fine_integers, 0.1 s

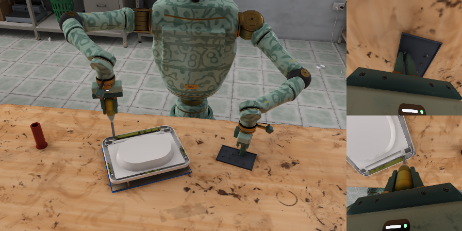R 483 -294 191, 0 0 -100, 26 -97 0, 33. L 468 242 15, 0 0 -100, 96 -28 -1, 8. Base. Camera 1470 75 937, -79 -10 -60, -12 99 0
48314,-29363,19055,-31131,-4109,-60,3301,46751,24197,1506,-25037,-18879,24,781,0,0,0

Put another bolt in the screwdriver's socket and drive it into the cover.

48279,-29378,19101,-31149,-4113,29,0,46705,24198,1454,-25112,-18768,36,0,1,6,-1
